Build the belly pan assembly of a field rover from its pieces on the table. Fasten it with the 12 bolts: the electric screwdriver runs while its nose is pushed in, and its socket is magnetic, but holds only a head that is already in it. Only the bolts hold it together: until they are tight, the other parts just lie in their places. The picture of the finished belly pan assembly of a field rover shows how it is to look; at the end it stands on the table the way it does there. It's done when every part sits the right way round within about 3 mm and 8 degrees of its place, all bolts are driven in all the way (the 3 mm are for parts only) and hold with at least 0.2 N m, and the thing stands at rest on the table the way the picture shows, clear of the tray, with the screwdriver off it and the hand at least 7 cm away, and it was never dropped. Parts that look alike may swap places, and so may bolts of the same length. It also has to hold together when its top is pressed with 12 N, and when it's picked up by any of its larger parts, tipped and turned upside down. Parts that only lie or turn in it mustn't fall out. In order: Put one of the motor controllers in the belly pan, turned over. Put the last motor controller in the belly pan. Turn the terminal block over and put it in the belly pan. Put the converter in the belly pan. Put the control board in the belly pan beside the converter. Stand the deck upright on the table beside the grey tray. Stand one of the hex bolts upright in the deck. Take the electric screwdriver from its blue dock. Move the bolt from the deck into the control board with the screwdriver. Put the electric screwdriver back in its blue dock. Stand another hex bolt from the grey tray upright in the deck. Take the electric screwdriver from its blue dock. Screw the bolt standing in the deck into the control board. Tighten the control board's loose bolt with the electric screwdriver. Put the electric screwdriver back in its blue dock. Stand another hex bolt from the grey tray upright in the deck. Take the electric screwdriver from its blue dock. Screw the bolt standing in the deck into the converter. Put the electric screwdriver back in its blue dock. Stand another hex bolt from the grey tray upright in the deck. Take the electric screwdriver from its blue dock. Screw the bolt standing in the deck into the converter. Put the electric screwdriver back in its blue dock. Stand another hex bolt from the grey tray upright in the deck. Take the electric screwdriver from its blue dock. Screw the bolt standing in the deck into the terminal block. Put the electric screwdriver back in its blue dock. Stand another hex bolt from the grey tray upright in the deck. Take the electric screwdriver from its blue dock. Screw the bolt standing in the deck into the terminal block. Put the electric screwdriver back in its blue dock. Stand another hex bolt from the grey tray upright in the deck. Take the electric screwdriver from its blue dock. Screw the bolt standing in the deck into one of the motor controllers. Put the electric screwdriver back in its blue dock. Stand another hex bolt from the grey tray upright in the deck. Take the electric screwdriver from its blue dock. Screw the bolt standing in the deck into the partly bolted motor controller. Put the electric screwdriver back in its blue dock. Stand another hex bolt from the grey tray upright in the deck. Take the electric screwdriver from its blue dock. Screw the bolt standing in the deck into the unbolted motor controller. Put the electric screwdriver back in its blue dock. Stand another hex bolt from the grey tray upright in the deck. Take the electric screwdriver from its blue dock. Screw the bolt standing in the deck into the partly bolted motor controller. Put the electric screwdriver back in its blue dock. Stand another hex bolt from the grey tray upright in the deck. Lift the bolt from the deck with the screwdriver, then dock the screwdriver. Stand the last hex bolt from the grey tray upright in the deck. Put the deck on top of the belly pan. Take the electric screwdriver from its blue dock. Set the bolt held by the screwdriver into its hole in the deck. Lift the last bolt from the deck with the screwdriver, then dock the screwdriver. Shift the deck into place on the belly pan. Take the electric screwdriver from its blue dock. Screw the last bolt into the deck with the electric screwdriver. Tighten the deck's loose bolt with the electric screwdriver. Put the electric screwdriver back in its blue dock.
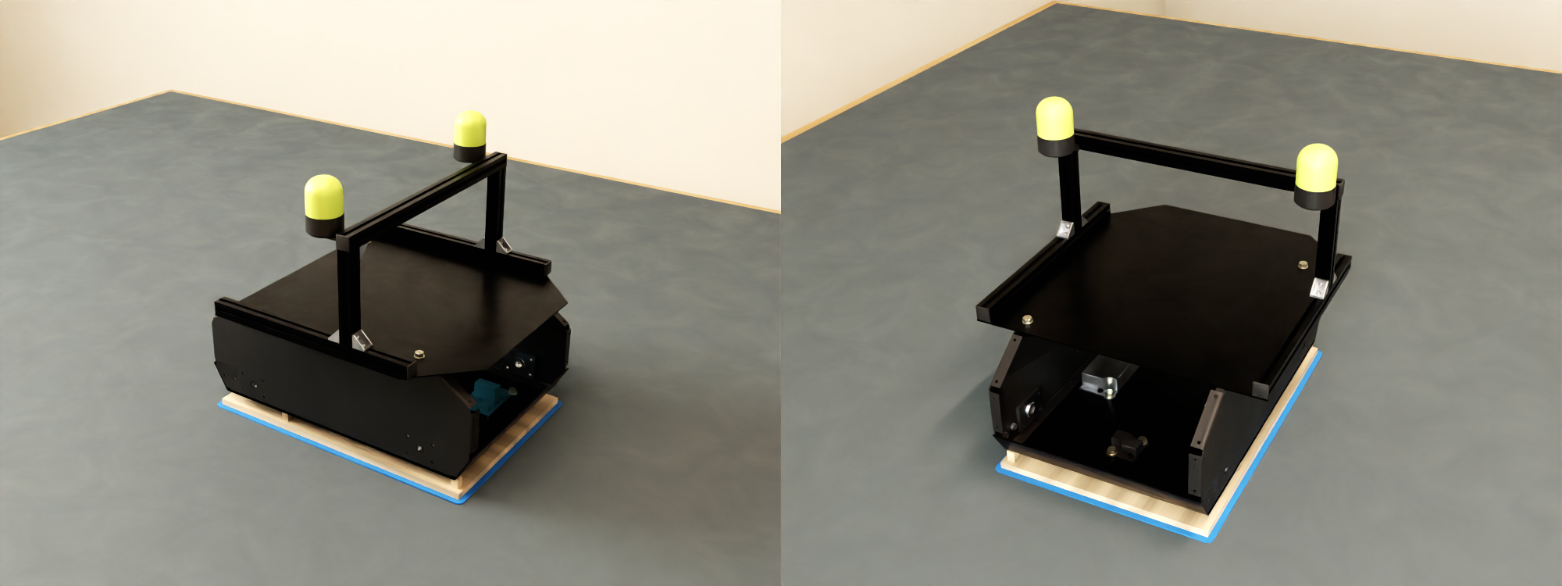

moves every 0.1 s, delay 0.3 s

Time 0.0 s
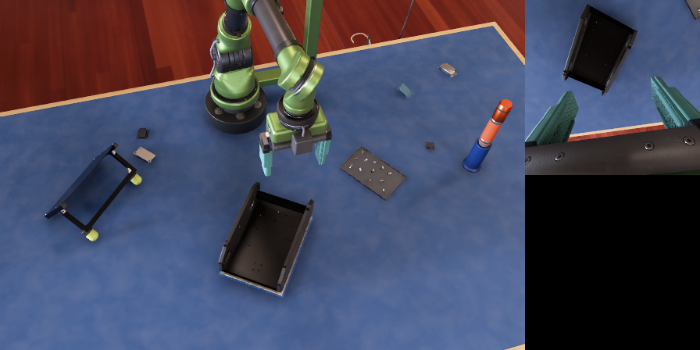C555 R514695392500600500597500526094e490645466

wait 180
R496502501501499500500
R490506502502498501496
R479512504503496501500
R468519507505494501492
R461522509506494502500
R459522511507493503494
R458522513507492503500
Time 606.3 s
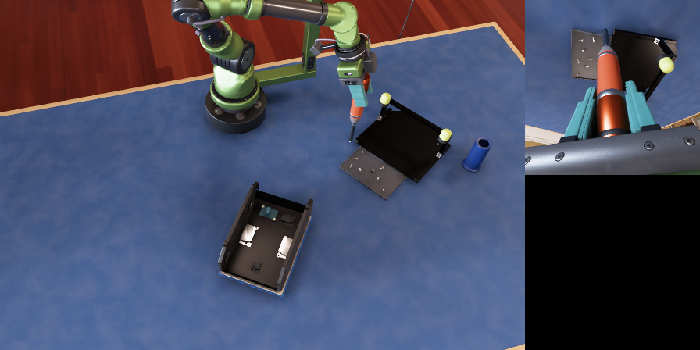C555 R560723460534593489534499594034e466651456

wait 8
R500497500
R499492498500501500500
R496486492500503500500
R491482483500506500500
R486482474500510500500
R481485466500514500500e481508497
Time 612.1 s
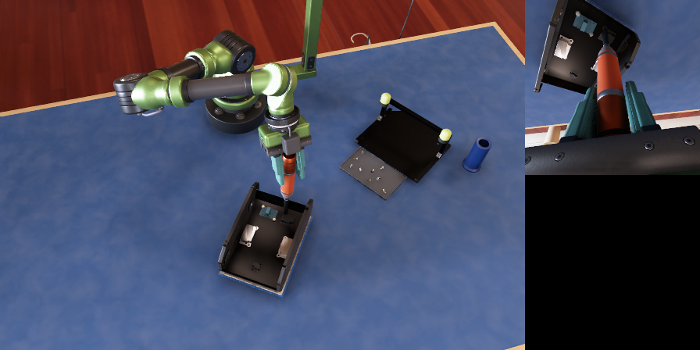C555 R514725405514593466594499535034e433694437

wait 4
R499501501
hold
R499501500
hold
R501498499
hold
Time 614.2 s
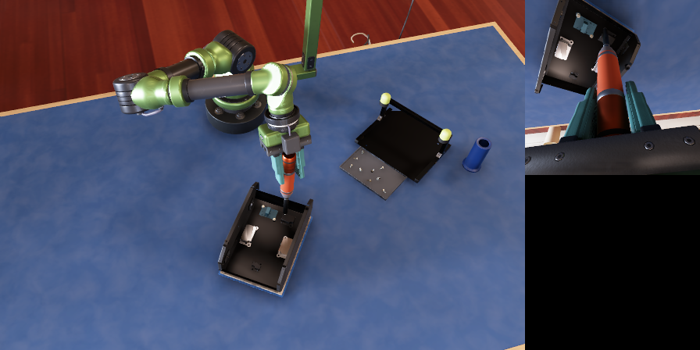C555 R514725405514593466594499535034e433694437

hold
hold
hold
hold
hold
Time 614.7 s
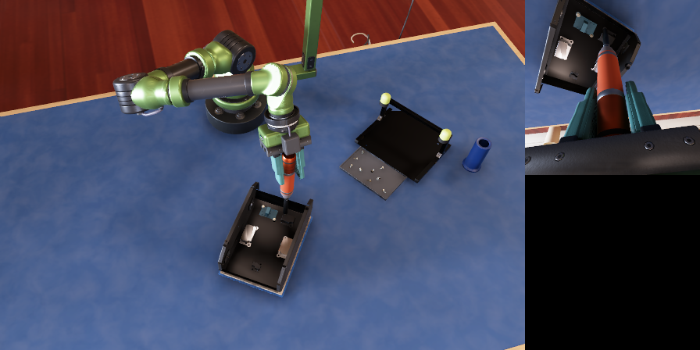C555 R514725405514593467594499535034e433694437

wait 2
R500500501
hold
R499501501
R499501500
hold
R500499499
R500499499
R501500499
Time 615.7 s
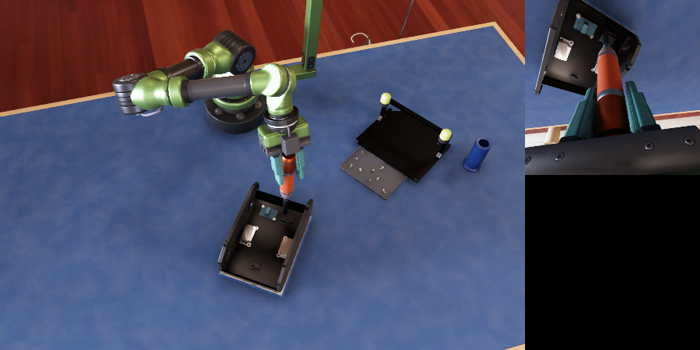C555 R514726405514593466594499535034e433694437

hold
R501500500
R501500501
R500500501
hold
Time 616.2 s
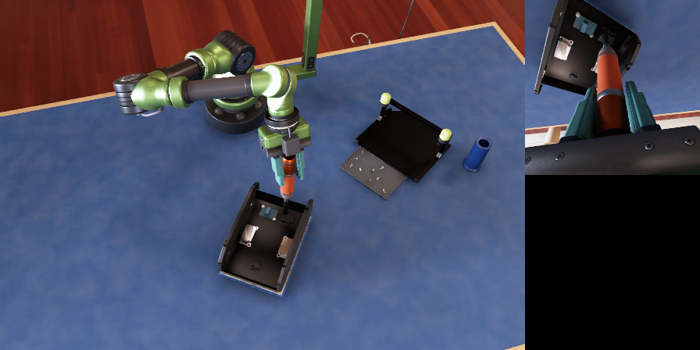C555 R514726405514593467594499535034e433694437

hold
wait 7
R499500500
R499502500
R500504500
R500505500
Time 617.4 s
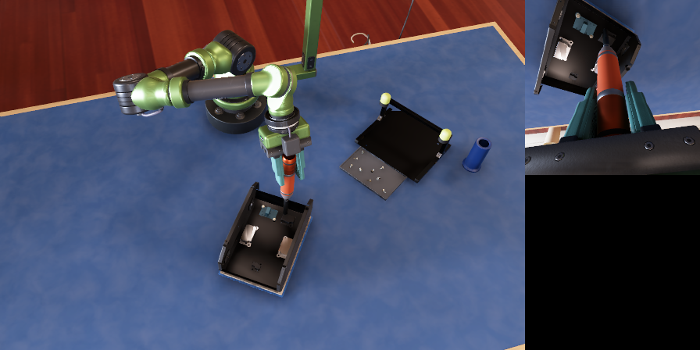C555 R514726405514593466594499535034e433694437

R500504501
R499504500
Re500505498
R500504499
hold
